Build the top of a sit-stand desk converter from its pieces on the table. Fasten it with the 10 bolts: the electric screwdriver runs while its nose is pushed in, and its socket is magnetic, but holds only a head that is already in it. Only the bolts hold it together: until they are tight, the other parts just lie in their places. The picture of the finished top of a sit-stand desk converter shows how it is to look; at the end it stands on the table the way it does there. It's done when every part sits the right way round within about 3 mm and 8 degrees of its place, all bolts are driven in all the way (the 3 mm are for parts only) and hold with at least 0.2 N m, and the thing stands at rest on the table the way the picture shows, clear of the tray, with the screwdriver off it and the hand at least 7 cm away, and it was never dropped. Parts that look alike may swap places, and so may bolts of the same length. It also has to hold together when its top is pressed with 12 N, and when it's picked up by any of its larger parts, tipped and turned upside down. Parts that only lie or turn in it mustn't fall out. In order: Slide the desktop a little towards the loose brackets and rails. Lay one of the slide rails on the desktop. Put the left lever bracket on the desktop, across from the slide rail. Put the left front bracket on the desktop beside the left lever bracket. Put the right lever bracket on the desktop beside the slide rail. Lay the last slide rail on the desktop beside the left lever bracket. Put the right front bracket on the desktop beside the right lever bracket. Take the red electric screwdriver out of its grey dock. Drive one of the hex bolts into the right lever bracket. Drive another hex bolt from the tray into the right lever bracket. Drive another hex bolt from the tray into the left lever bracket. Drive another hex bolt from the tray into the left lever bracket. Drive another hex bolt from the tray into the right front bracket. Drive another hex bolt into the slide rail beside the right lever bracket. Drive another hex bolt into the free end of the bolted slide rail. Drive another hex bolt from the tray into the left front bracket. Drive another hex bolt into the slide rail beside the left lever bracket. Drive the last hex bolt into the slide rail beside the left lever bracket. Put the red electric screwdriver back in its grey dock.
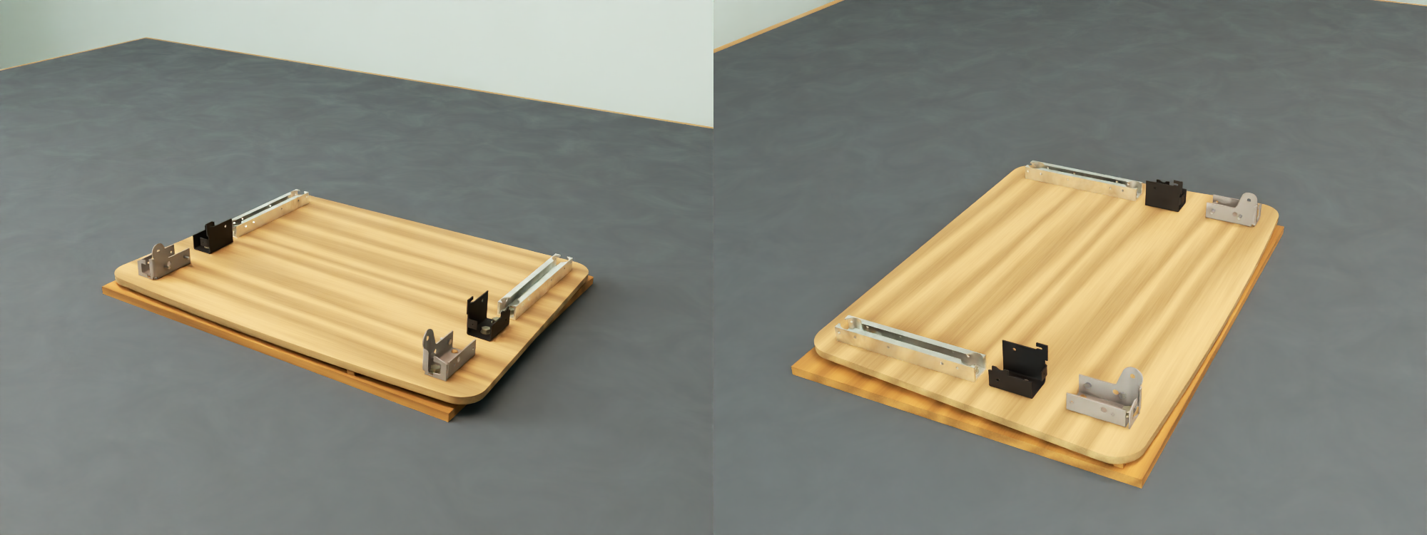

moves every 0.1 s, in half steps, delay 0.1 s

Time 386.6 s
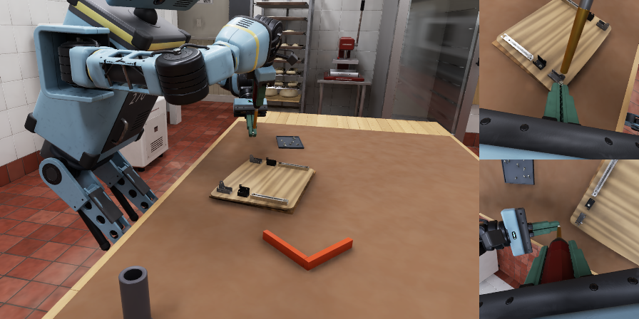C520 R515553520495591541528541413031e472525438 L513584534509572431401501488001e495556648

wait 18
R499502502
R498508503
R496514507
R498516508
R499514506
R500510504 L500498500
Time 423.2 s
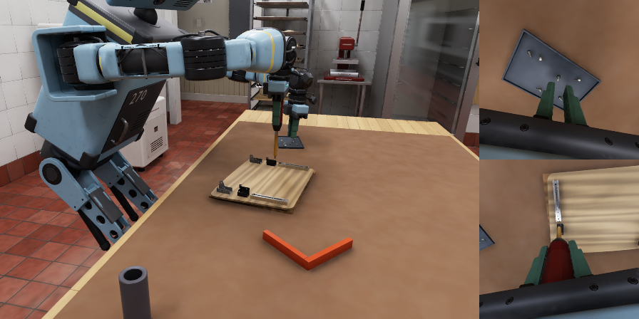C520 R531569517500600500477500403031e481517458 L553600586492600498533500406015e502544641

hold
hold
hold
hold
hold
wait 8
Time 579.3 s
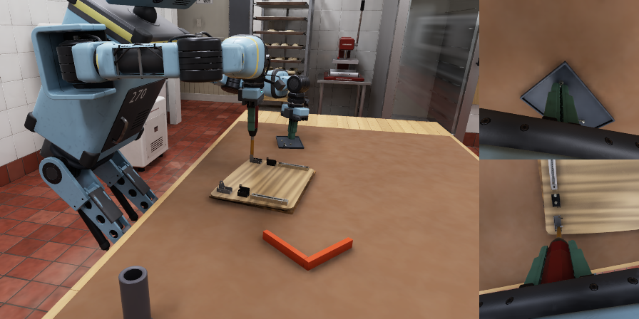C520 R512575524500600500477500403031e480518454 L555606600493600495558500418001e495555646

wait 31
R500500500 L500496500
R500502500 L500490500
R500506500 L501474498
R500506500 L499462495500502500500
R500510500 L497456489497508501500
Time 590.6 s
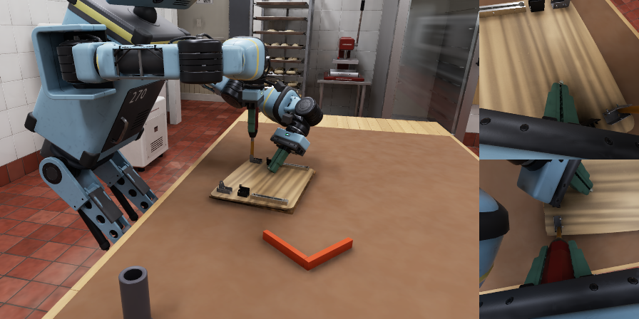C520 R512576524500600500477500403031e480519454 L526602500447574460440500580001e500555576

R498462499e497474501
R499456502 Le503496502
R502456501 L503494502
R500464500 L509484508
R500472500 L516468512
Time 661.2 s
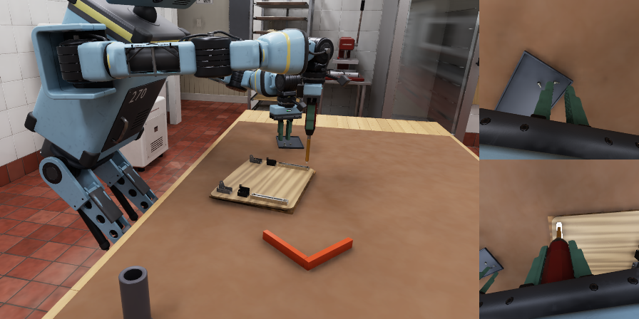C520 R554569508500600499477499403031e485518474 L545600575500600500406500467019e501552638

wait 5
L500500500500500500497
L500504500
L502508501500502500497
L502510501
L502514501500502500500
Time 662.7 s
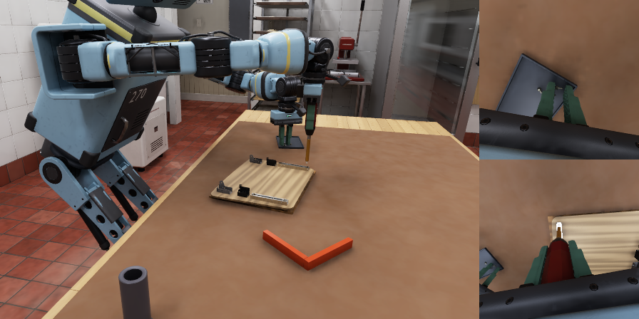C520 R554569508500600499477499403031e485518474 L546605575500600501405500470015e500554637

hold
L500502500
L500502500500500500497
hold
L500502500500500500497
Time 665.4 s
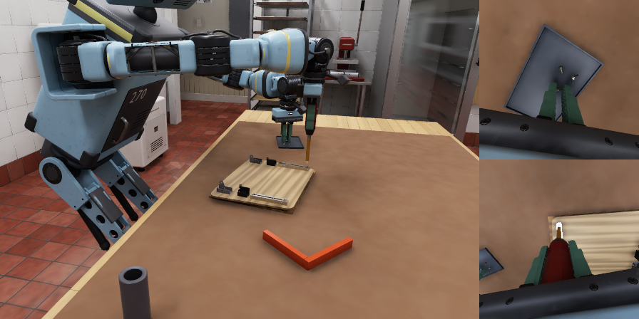C520 R554569508500600499477500403031e485517474 L548606588500600500404500471010e497552646

L500502500
L501502498500500500514
L501500498500500500505
hold
hold
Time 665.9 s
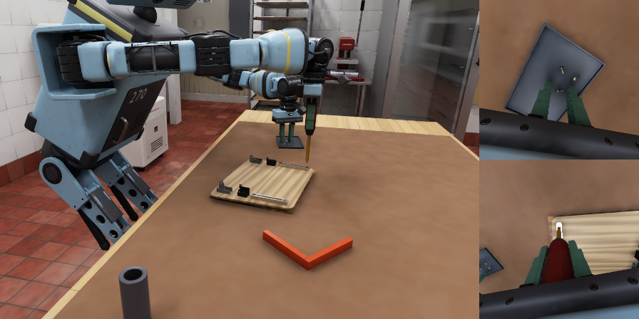C520 R554569508500600499477499403031e485517474 L548606588500600500404500471018e497552645

hold
L500494500
L498490499500496500500
L497486501500492500500
L497486501500486500500
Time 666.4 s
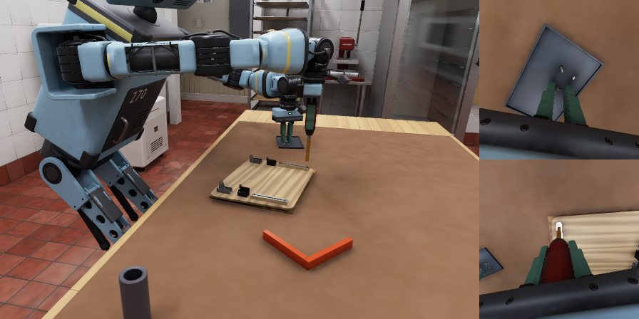C520 R554569508500600499477499403031e485517474 L548605588500600501405500468015e497552646

L500488500499478502500
L500492500499470502500
L498496499501466503500
L498498499501464503500
L498498499499462502500
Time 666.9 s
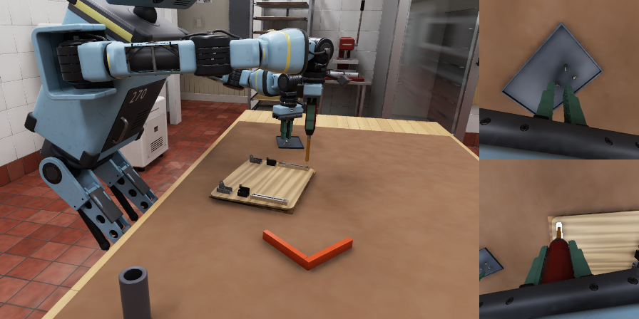C520 R554569508500600499477499403031e485517474 L548602588498600500418499443015e497552645

L498498499499462502500
L498496499501464503500
L498496499501464503500
L498498499501464503500
L498498499502462501500
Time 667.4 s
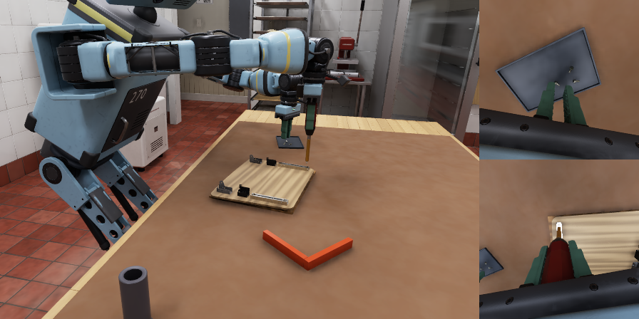C520 R554569508500600499477499403031e485517474 L547602588497600499440497420015e497553644

L498498499502462501500
L497498498501464503500
L498496499501464503500e501498498
L498496499501464503500
L500498500501462503500
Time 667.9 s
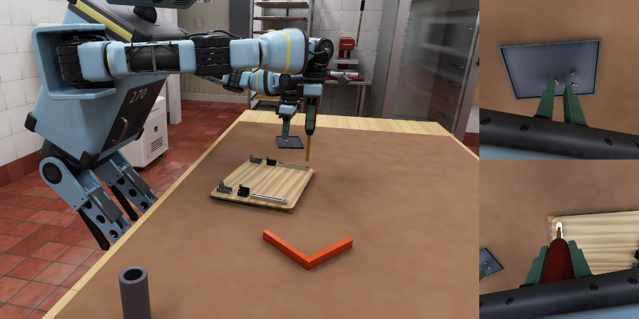C520 R554569508500600499477500403031e485517474 L547601587495600499472498404015e497554644

L498500499502462504500
L498496499503464502500
L498496499502464501500
L498496499501464503500
L498498499501466503500
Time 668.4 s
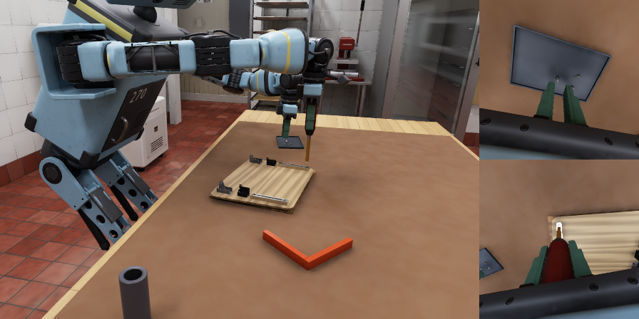C520 R554569508500600499477499403031e485517475 L547600587493600498508499400015e497555643

L499498497501470503500
L498498499502478501500
L497498501502486501500
L499500502502492501500
L500500500
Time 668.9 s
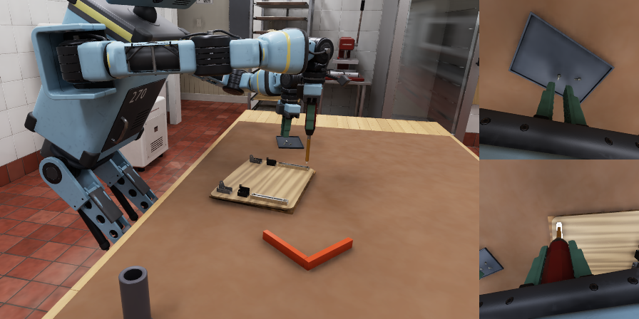C520 R554569508500600499477499403031e485517475 L546600587492600498529500404015e497556642

hold
hold
hold
hold
hold
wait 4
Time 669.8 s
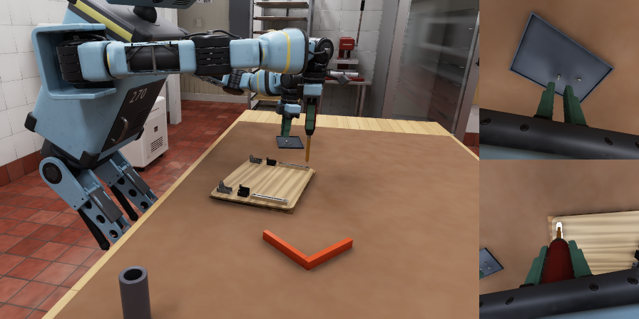C520 R554569508500600499477499403031e485517475 L546600587492600498530501405015e497556642

hold
hold
hold
hold
hold
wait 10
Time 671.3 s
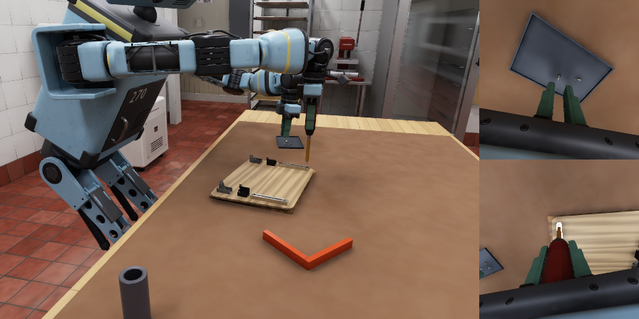C520 R554569508500600499477499403031e485517475 L546600587492600498530501405015e497556642

hold
hold
hold
hold
hold
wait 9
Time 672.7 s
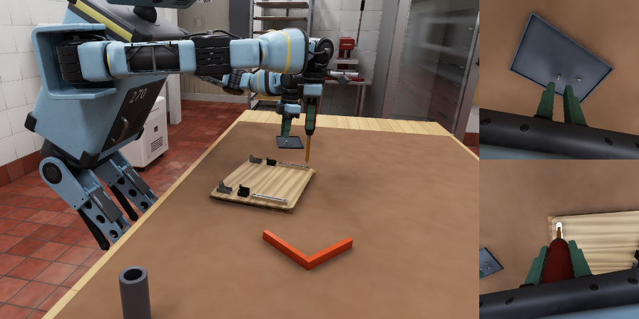C520 R554569508500600499477499403031e485517475 L546600587492600498530501405015e497556642

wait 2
L500500500500500500493
R500502500 L500502500
R500506500 L499504502
R500512500 L499508502
R500518500 L498512503500502500500
R501518498 L496516502
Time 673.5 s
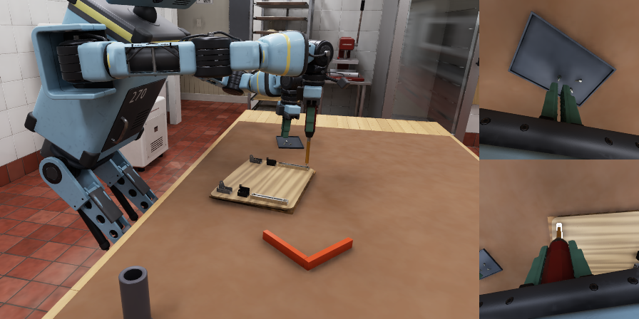C520 R554572508500600499477499403031e485518474 L546601587492600498530501404006e497557642

R501516498 L496518502
R500510500 L496516502500502500500e498500508
R499506502 L496516502
L498510499
R500498500 L498508499
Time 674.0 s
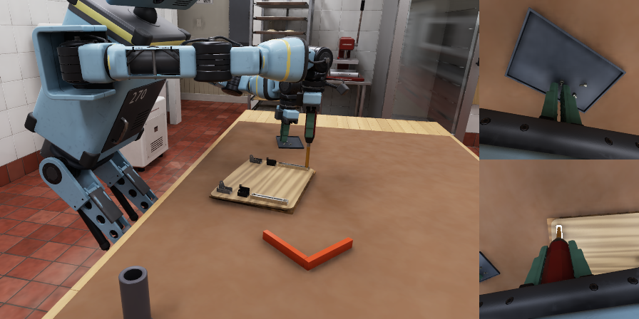C520 R554575508500600499477499403031e485520474 L545606588492600498528501404006e496557643

L500504500
R500500500
hold
L500502500500500500494
hold
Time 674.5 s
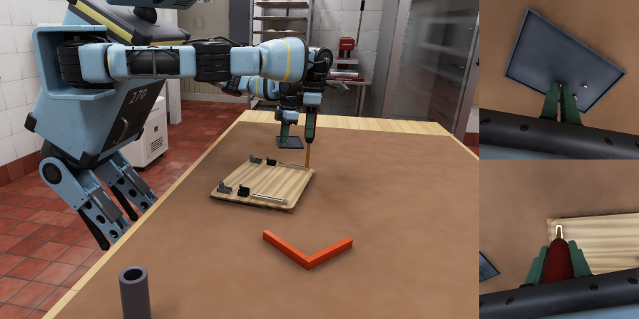C520 R554576508500600499477499403031e485520474 L545606587492600498528500404002e496558643

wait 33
L500500500
R500500500 L500496500
R500502500 L500484500
R500506500 L499470497498500499500
R500510500 L498460492498504496500
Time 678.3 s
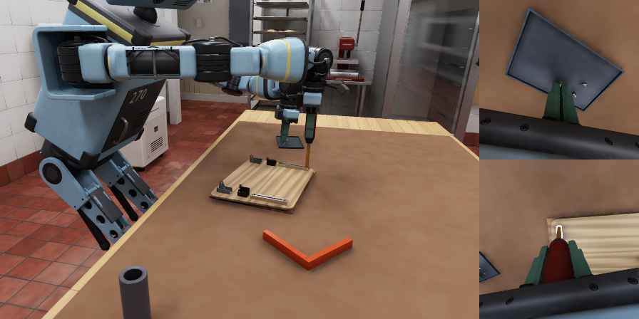C520 R554576508500600500477500403031e485521474 L545604587492600498528500404001e496557643

R502512501 L496456479496508495500
R502512501 L494460464495514492500
R501512498 L489474449493520489500
R501512498 L485486437488526485500
R500512500 L482494430487530483500
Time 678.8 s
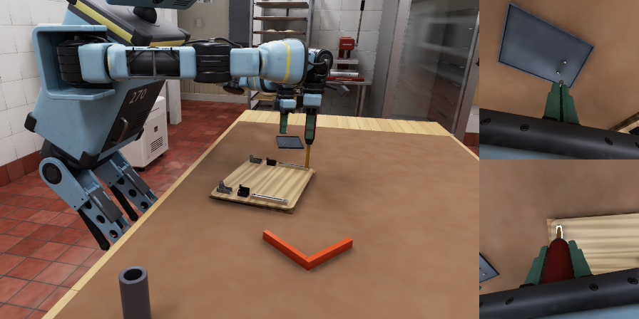C520 R554577508500600500477500403031e485521475 L543594578499600493515493401001e498555642

L480498429487530483500
L482500426487530483500
L484498427487530483500e504508482
L482498426487530483500
L481498427488530481500
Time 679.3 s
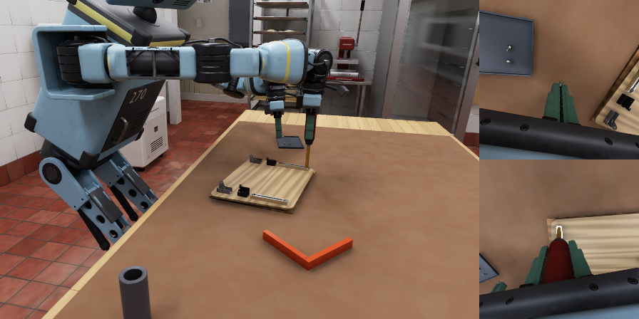C520 R554577508500600499477499403031e485521475 L538593558512597480484482403001e498559637

R500512500 L481498427489528479500
L483498429490528478500
L483498429490528478500
L483496429493526477500
L483496429495526474500
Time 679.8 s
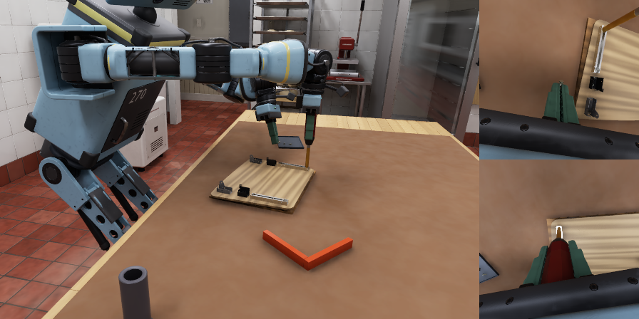C520 R554577508500600499477499403031e485521475 L533593538524591466455479413001e499562630

R501512498 L483496429495526474500e508502465
L481494427495526474500
R500510500 L480494429495526474500
L482496430495526474500
L485500432496524476500
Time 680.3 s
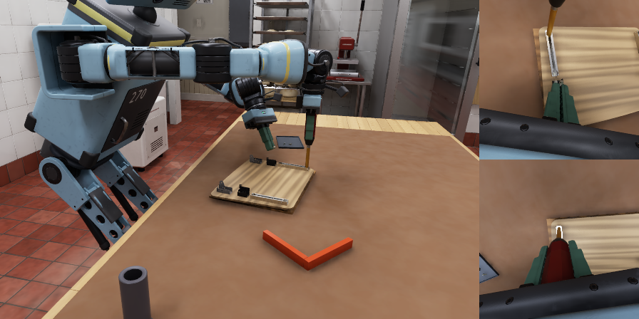C520 R554577508500600499477499403031e485521475 L527591516537581454429492430001e501565617

L491508438495520481500
L496518449495516485500
R500512500 L503530457497510489500
L509534466499504495500e496508476
L511534474
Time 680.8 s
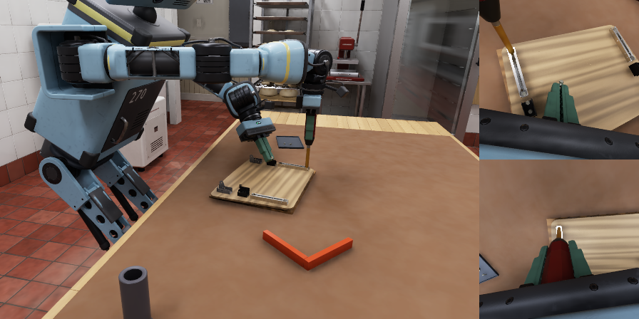C520 R554577508500600499477499403031e485521474 L526596504540574447420500440001e500567610

L512528484
L508520491
L506512494
L505506496
L504504498
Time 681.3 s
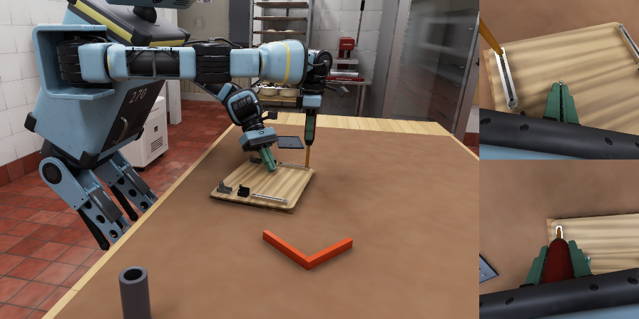C520 R554577508500600499477499403031e485521474 L528602500540574447420500440001e499569606

hold
hold
R500506500
R500504500
R500502500
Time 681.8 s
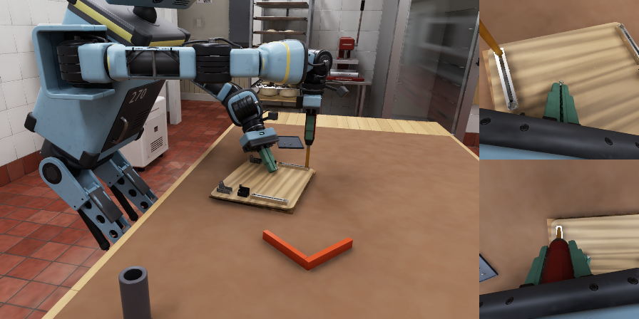C520 R554577508500600499478499402031e485521474 L528602500540574447420500440001e499569606

R500498500
R500498500
R499498502
hold
hold
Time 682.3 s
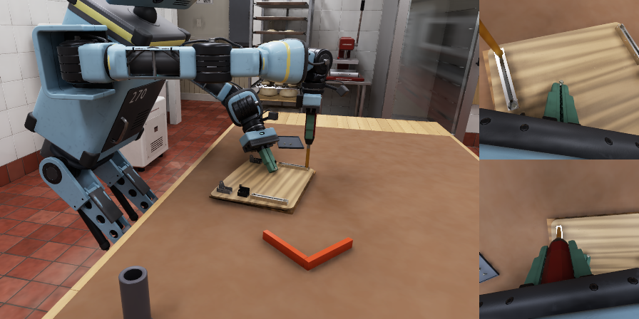C520 R554577508500600499477499403031e485521474 L529602500540574447420500440001e499569606

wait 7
R498496499
hold
hold
hold
R500494500
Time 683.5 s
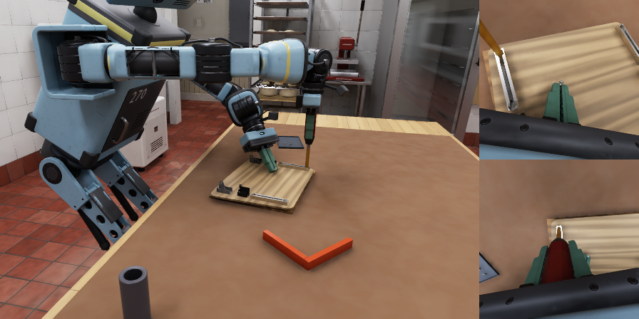C520 R554577508500600499477500403031e485521474 L529602500540574447420500440001e499569606

R500492500
R500482500
R500472500
R500462500
R499454502 L499500502
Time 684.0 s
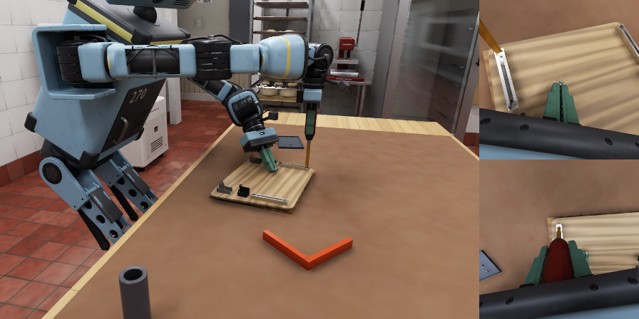C520 R554571508500600499477500403031e485518475 L529602500540574447420500440001e499569606

R499454502 L497492505
R500460500e498474503 L492482509
R500476500 L488470516501502498500e507488519
R500488500 L483462527501504498500
R496490502 L481454535498508499500
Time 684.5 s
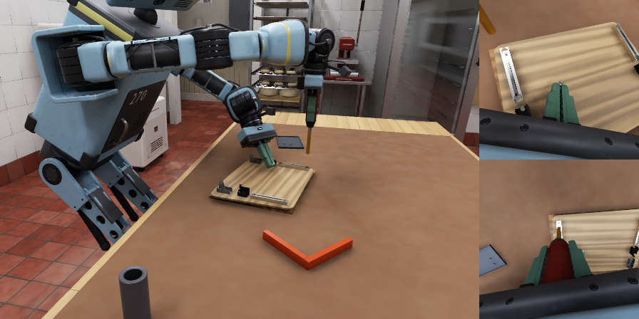C520 R554562508500600500477500403031e484513476 L527597503541574446420501440001e500569608

R490502501503498499500 L475468548499516502500
R481490505508492498500 L476468558498524499500
R464488509513486498500 L475478567498530499500
R449484514517480499500 L476486574497534501500
R436478517522476499500 L474488578497538501500
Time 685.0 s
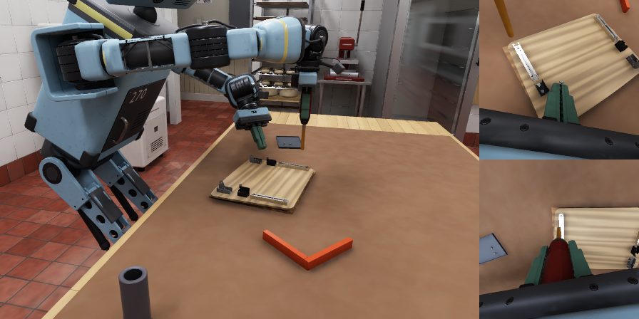C520 R548561510501600506485506401031e483512467 L520589518529573438409501458001e500563625

R427472519523472497500 L475488571497536501500e481460592
R423470519525470497500 L476486558498532499500
R423470519525472497500 L479486541498526499500
R423470519524472498500 L487488525497518501500
R430476518522472499500 L494492510499510502500
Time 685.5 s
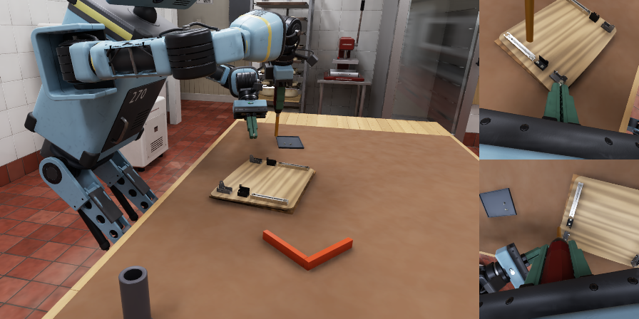C520 R526553515500595530514530406031e475515443 L513585534510572431401500487001e495553648

R439484519520476498500 L497496501500504500500
R455494517516482500500
R468500513512488500500
R482504510
R494504506503498499500
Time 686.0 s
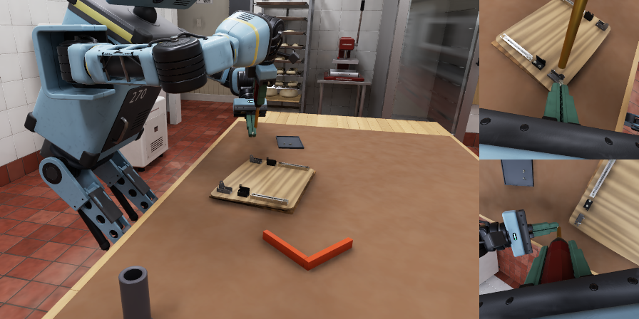C520 R515552519496591541527541413031e471519437 L513584534508572431401500488001e495553648

hold
hold
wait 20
R500500500
R497504501
R496508502
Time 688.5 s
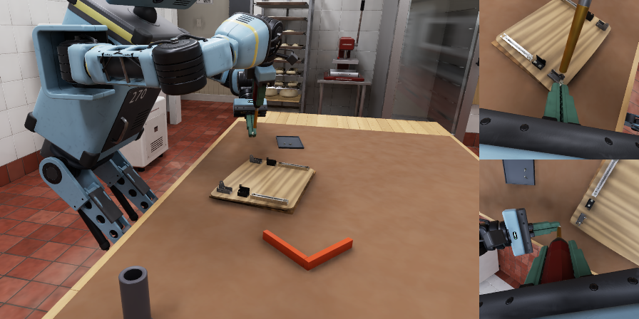C520 R515552519496591542528541413031e471520437 L513585534508572431401500488001e495553648

R497512505
R496516507
R496514507
R499510506
R500508504499502502500 L500498500
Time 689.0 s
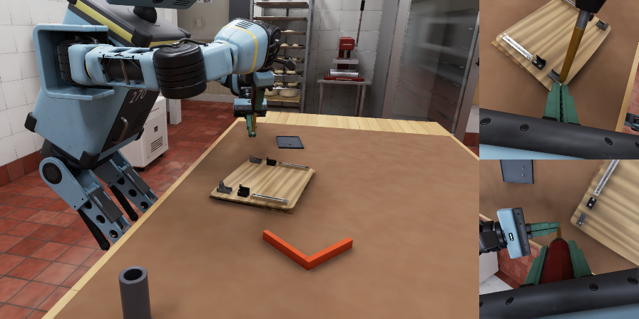C520 R514557521496591542528541413031e472522437 L513585534508572431401500488001e495553648

R499506502500508504500
R500502500499516509500
R500502500498524511500
R499500502497530512500e500488500
R499500502498532515500
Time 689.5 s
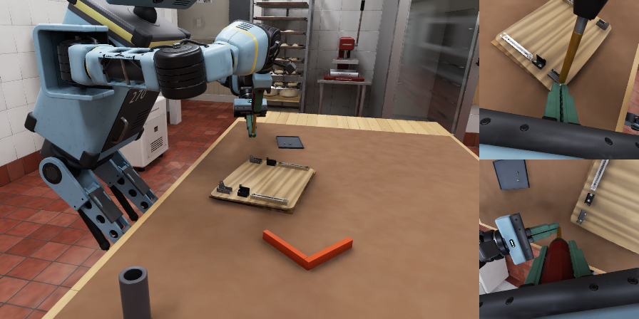C520 R514557521496591542512542410031e472522438 L513585534508572431401500488001e495553648

R500500500498532515500
R500502500498534515500
R500502500498534515500
R499502502498534515500 L500498500
R500500500498534515500
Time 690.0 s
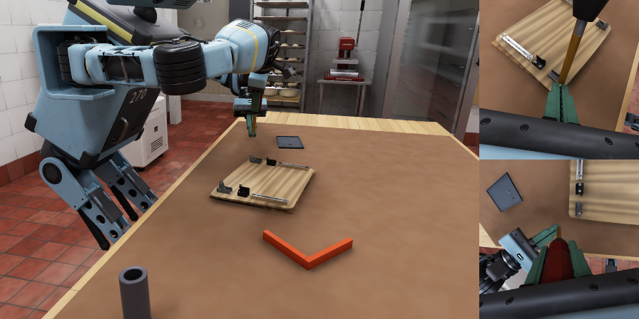C520 R514557521496591542477540411031e472520437 L513584534508572431401500488001e495553648

R500500500497534517500e500488500
R500500500498534518500
R500500500498532515500
R500498500498532515500
R497500501498534515500
